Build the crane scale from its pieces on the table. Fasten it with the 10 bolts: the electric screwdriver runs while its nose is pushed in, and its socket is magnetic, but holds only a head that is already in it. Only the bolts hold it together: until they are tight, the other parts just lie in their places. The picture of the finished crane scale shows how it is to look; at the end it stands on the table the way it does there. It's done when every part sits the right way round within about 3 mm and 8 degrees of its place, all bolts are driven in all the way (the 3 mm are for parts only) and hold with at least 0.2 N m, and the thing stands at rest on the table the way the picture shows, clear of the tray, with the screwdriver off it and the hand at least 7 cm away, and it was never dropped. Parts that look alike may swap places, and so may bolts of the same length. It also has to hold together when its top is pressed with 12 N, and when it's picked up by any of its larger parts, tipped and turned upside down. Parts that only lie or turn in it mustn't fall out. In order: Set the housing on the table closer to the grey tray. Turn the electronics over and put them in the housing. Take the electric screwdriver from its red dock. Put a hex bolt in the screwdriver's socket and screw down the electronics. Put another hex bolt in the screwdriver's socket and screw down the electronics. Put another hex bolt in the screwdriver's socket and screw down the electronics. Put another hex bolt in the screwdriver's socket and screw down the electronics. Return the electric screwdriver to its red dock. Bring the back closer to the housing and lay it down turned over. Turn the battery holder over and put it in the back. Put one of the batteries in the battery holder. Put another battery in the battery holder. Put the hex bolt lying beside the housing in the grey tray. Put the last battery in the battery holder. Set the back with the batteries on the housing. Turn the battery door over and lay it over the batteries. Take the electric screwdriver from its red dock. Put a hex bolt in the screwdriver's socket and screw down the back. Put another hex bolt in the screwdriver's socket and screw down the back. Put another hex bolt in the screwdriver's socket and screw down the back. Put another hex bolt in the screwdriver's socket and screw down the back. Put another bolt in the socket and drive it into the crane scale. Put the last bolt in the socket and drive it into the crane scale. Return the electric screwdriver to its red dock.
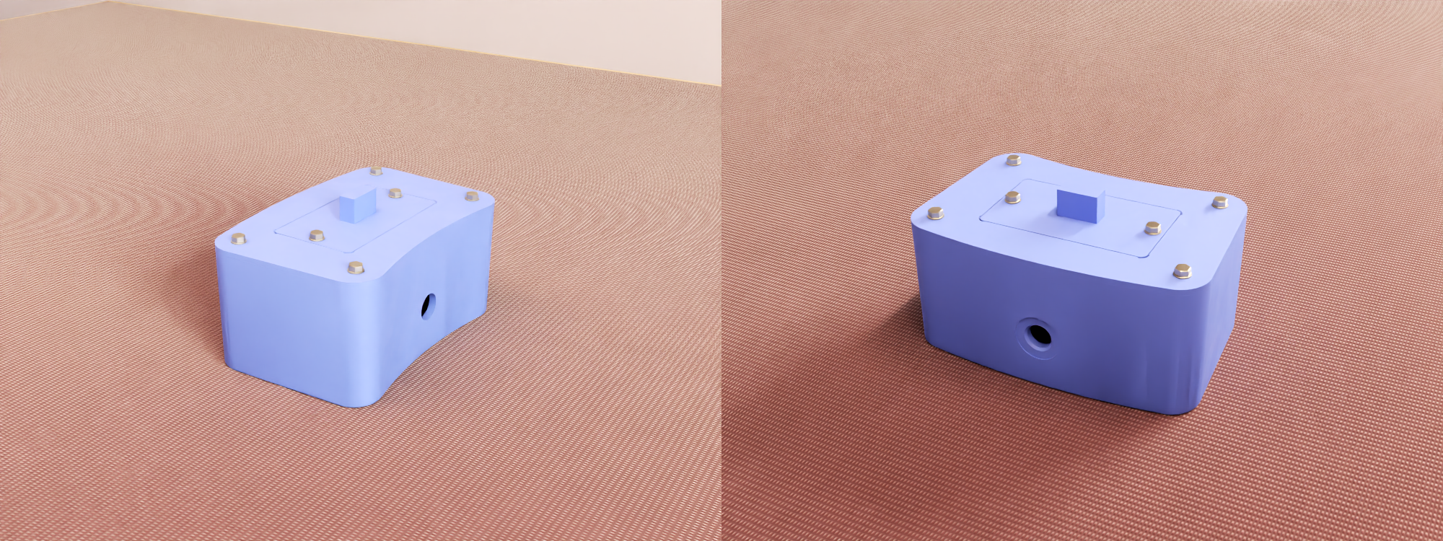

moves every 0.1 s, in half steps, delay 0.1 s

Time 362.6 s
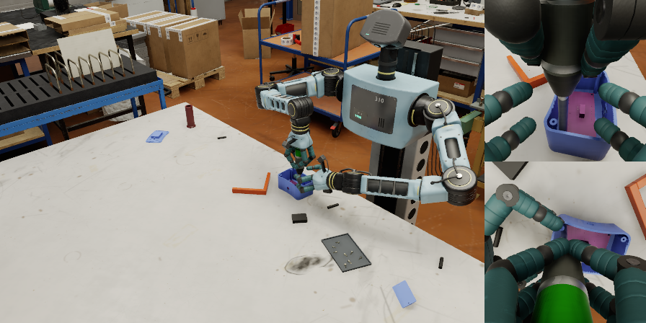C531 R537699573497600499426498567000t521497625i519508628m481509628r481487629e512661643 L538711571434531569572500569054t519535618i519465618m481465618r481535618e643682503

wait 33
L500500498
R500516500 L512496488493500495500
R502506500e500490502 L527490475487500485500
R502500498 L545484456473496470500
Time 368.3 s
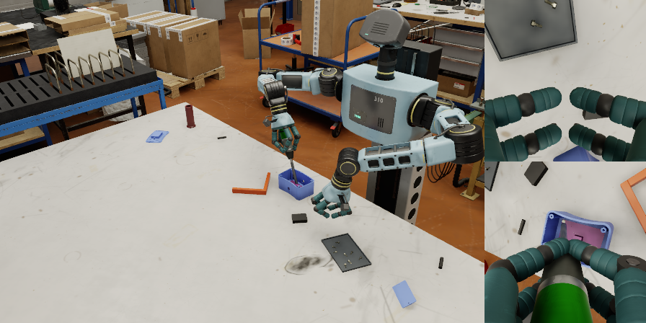C531 R528691592515589458430540560000t521497625i519508628m481509628r481487630e516661688 L553717519479597513404481482005t519511609i519489609m481489609r481511609e637645500

R497390465560500528500t497511493e468418329 L494516436512376478500
R502400470554500527500e488404353 L496516436510376480500
R504418480544500523500i500472480e505406389 L496518438508376481500
R505448493530500516500 L497518440503374482500
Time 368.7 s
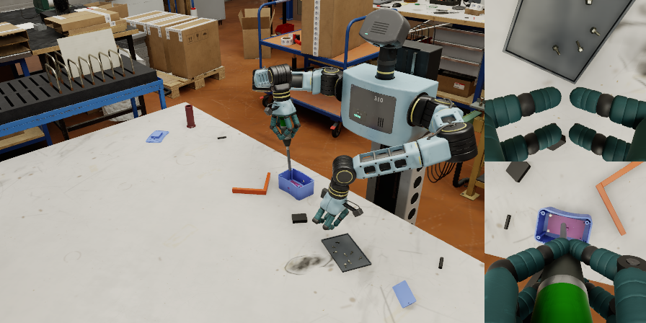C531 R526675588504599486427512567000t521497625i519508628m481509628r481487630e510650664 L551720509485598508436496423006t519511609i519489609m481489609r481511609e633643501

R502470498 L495518440501374484500
L495516442501376486500
L494518446498382487500e459502514
L496522458498406489500
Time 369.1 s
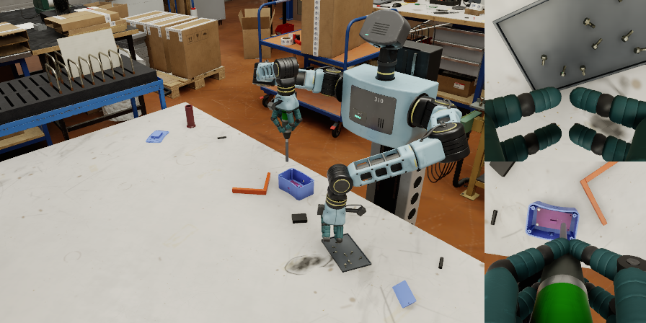C531 R527669587498600499426499568000t521497625i519508628m481509628r481487630e511642656 L551723500490599502492502400006t519511609i519489609m481489609r481511609e628644502

L500528469497436493500
L501536484499464496500
L503540494
L502532498
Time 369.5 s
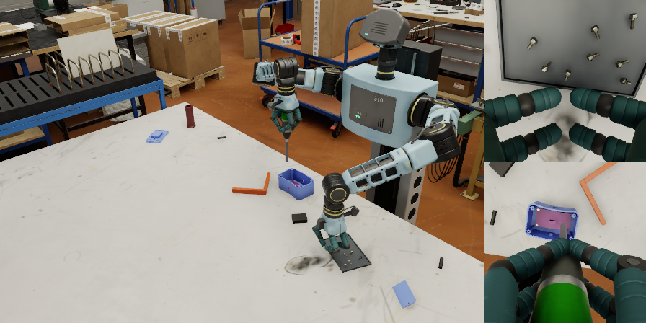C531 R526669587497600499426499568000t521497625i519508628m481509628r481487630e511642656 L550727493496600498541500409006t519511609i519489609m481489609r481511609e623646504

hold
hold
hold
hold
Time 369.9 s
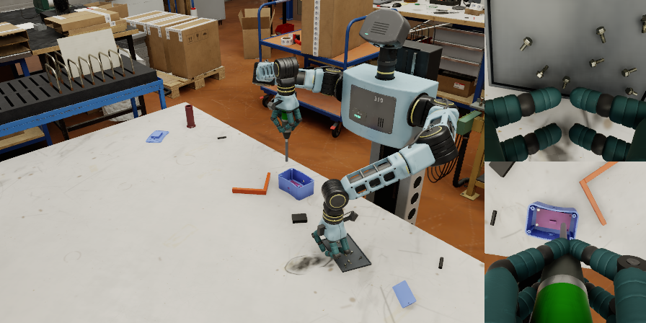C531 R526669587497600499426499568000t521497625i519508628m481509628r481487630e511642656 L550732492497600498545500411006t519511609i519489609m481489609r481511609e622648504

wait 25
L502502502
L503506505
L503510505
L503512505
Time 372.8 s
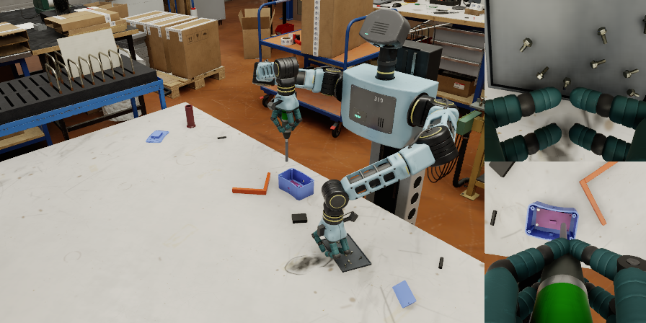C531 R526669587497600499426499568000t521497625i519508628m481509628r481487630e511642656 L551732493497600498545500411006t519511609i519489609m481489609r481511609e622648504

L501512504
L500510502
L500510502
L500510500
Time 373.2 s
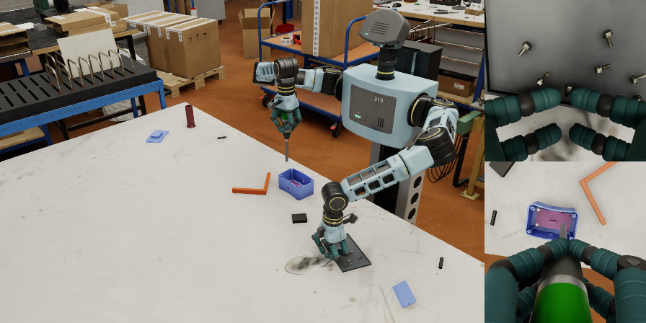C531 R526669587497600499426499568000t521497625i519508628m481509628r481487630e511642656 L551735493497600498545500411006t519511609i519489609m481489609r481511609e621649504

L500508500
hold
hold
hold
Lt500500501
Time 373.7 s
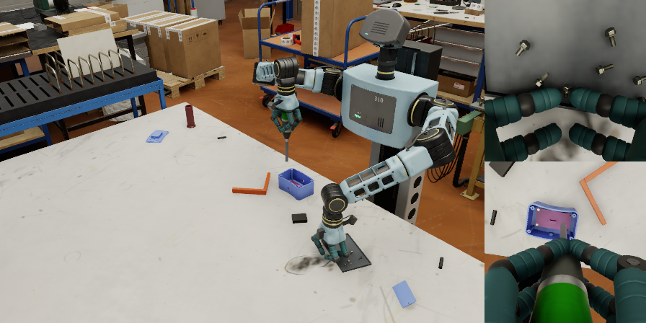C531 R526669587497600499426499568000t521497625i519508628m481509628r481487630e511642656 L550736493497600498545500411005t519511609i519489609m481489609r481511609e621650505

Li500499501
hold
Lt500501501
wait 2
Lt500496501i500504501m500505500r500495500
L504502503
Lt500495500i500505500m500505500r500495500
Lt500499500i500501500m500501500r500499500
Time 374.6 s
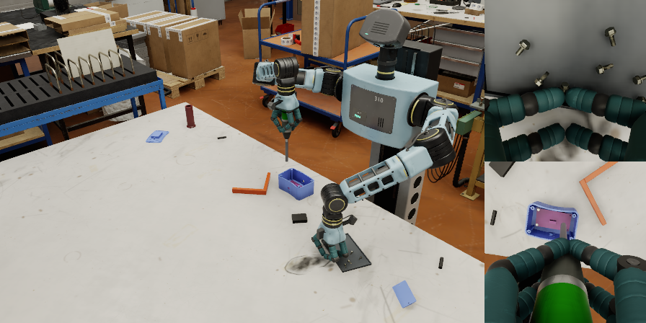C531 R526669587497600499426499568000t521497625i519508628m481509628r481487630e511642656 L550736493497600498545500411000t519507609i519492609m481493609r481508609e621650505

Lt500498499i500503499m500503498r500497498
Li500503498m500504497r500496497
hold
Li500502499
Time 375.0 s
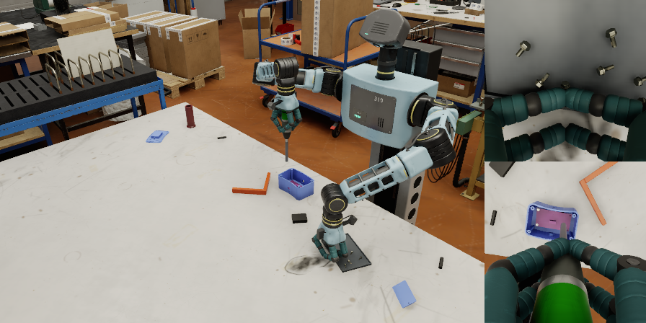C531 R526669587497600499426499568000t521497625i519508628m481509628r481487630e511642656 L550736493497600498545500411000t519505608i519495608m481494609r481506609e621650505

Lr500497498
hold
Lt500498499i500502499r500496497
hold
Lm500504498r500496498
Lm500504497
Li500503498m500505497r500495497
Lt500498499i500504498m500506496
Lr500494496
Lt500497498i500505497m500507495r500493495
L502502500t500496498i500506496
L502496500t500496497m500508494r500492494
L502484500i500507495
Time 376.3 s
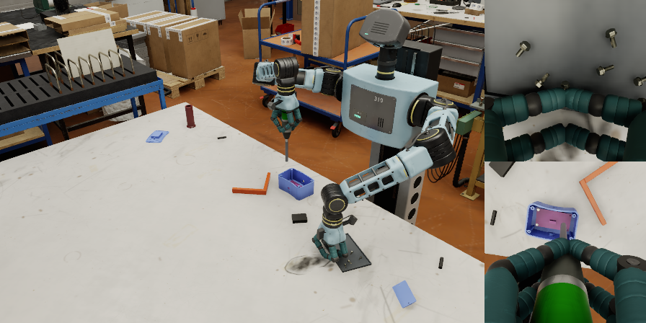C531 R526669587497600499426499568000t521497625i519508628m481509628r481487630e511642656 L550736493497600498545500411000t519505608i519495608m481495609r481506609e621650505

L502472500t500495496m500509493r500491493
L500464500i500508494
L500466502
hold
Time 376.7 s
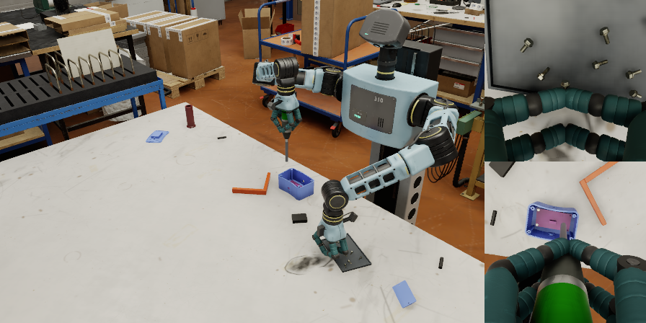C531 R526669587497600499426499568000t521497625i519508628m481509628r481487630e511642656 L550732493496600498545500411000t519505608i519495608m481495609r481505609e622648504

Lt500495497
Li500507495
hold
hold
hold
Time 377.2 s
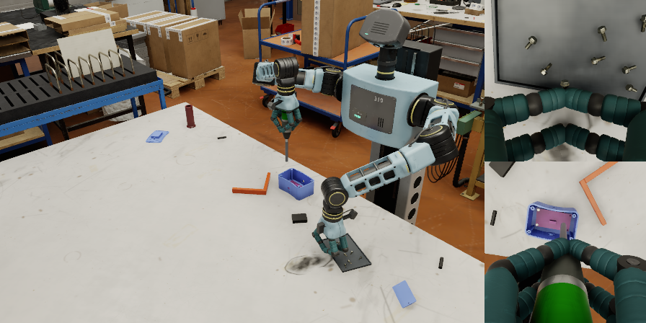C531 R526669587497600499426499568000t521497625i519508628m481509628r481487630e511642656 L550730493496600498545500411000t519504608i519495608m481495609r481505609e622647504

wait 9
L502496502500506502500
L501490504500518502500
L503486507498538502500
L504486511497564504500
L504488513497584504500
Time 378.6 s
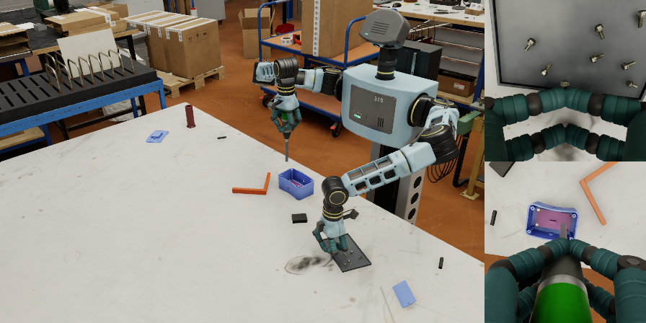C531 R526669587497600499426499568000t521497625i519508628m481509628r481487630e511642656 L550729493496600498537500407000t519504608i519495608m481495609r481505609e623647504

L505492515497596504500
L503494515495600503500
L503494517495602505500
L503494517493602505500e509498498
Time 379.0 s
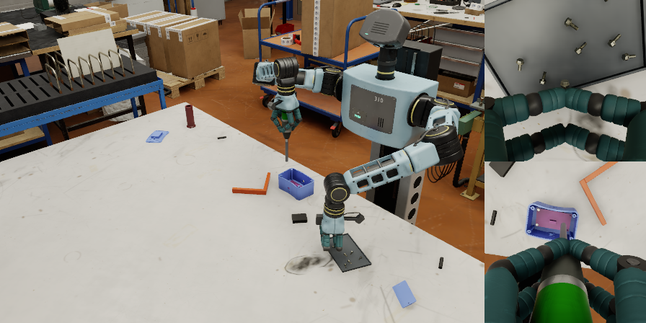C531 R526669587497600499426499568000t521497625i519508628m481509628r481487630e511642656 L550728495493600499489498401000t519504608i519495608m481495608r481505609e625647503

L503494517493602505500
L503492517491602504500
L503492517491602504500
L502494519491602504500
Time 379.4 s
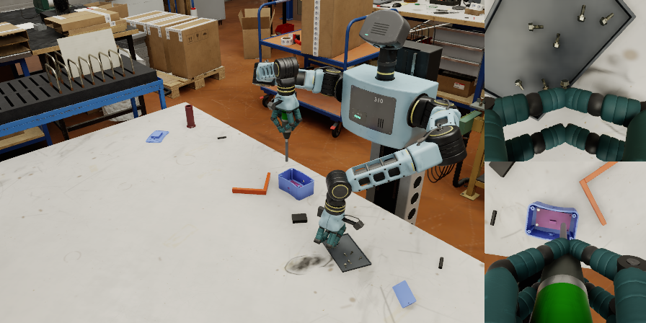C531 R526669587497600499426499568000t521497625i519508628m481509628r481487630e511642656 L550727498490600500437494422000t519504608i519495608m481495608r481505609e627647502

L502496519489602504500
L502496519489602504500
L503496517489602504500
L503494517489602504500e507500497
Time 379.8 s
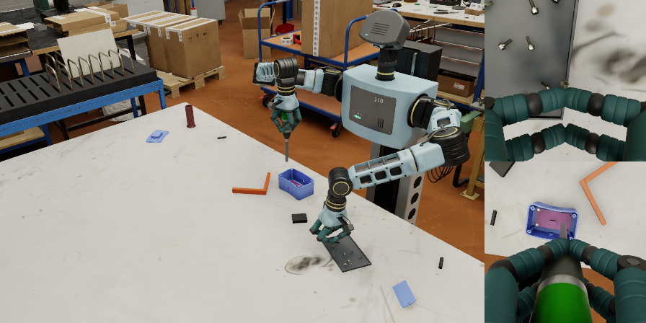C531 R526669587497600499426499568000t521497625i519508628m481509628r481487630e511642656 L550726500489599500408490462000t519504608i519495608m481495609r481505609e629647501

L503494517487602504500
L503494517485602505500
L503494515485602505500
L503494517485602505500
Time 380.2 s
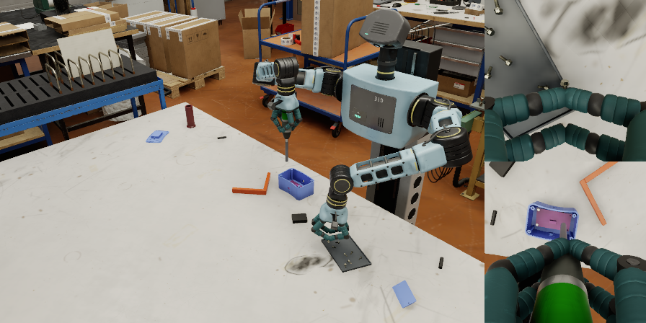C531 R526669587497600499426499568000t521497625i519508628m481509628r481487630e511642656 L550726503487599501403487519000t519504608i519495608m481495609r481505609e631647501

L503492517483602505500
L503492517483600505500
L503492517483600505500e504496499
L503494517481600502500
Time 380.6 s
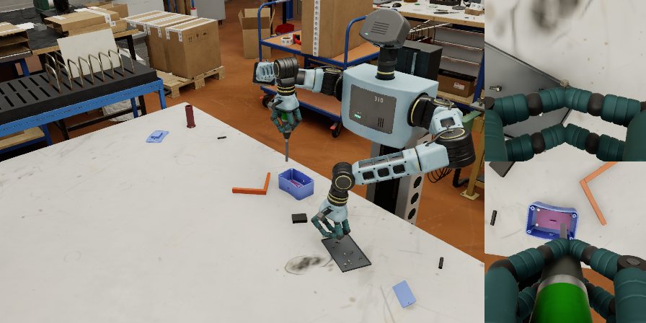C531 R526669587497600499426499568000t521497625i519508628m481509628r481487630e511642656 L550725506484599500434490574000t519504608i519495608m481495608r481505609e633648500

L503496517481596502500
L502494519484586507500
L505490525491566513500
L506488534500548520500
